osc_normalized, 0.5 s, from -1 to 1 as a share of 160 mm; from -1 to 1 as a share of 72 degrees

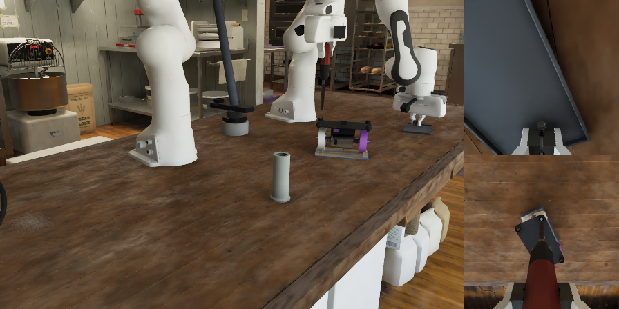R 348 16 305, 0 0 -100, 0 100 0, 27. L 488 531 20, 1 0 -100, -97 22 -1, 2. Camera 974 -1153 396, -62 72 -30, 76 65 0

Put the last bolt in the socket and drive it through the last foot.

[0.000, 0.000, 0.000, 0.000, 0.000, 0.000, 1.00, -0.062, -0.362, 0.361, -0.063, 0.003, 0.037, 0.89]
